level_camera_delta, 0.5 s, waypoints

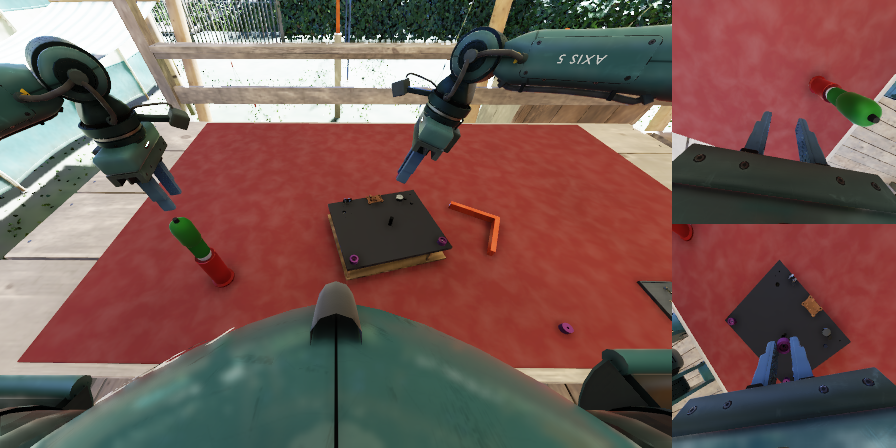R 142 291 383, -29 96 -1, 28 9 96, 18. L -321 298 319, 2 100 0, 21 -1 -98, 35. Base. Head 0 50. Camera 486, 0 77 64, 100 0 0

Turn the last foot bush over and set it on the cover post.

R554562570508455471482 L483537504500500502501 B500500500 E500500
